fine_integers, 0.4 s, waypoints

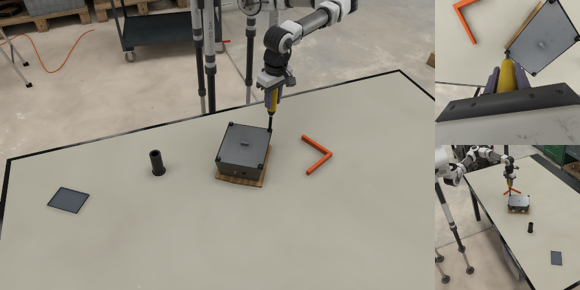R 707 -112 219, 1 0 -100, 34 -94 0, 30. Base. Camera 1526 -526 954, -67 18 -72, 30 95 -4
70704,-11238,21946,-30922,-5482,-92,3019,0,0,0

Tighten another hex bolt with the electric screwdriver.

70701,-11197,21529,-30930,-5468,18,2023,1,-10,0
